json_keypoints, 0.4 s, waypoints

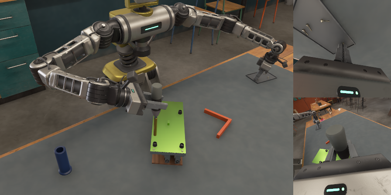R 495 -261 281, 35 87 -34, 93 -38 0, 33. L 378 550 19, -26 -13 -96, 42 -91 0, 2. Base. Camera 998 -710 785, -64 50 -59, 61 79 1
{"right": {"points": [452.1, -365.3, 321.8, 470.1, -250.9, 280.6, 519.2, -270.9, 280.8]}, "left": {"points": [410.1, 564.9, 133.2, 382.9, 539.9, 18.6, 373.7, 559.5, 18.5]}, "base": [0.0, 0.0, 0.000]}

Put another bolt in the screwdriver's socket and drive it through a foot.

{"right": {"points": [435.1, -332.2, 324.6, 464.7, -221.2, 283.9, 503.5, -239.9, 283.9]}, "left": {"points": [412.4, 544.4, 160.2, 385.3, 515.5, 46.4, 377.9, 534.1, 45.3]}, "base": [-0.1, 0.0, 0.000]}
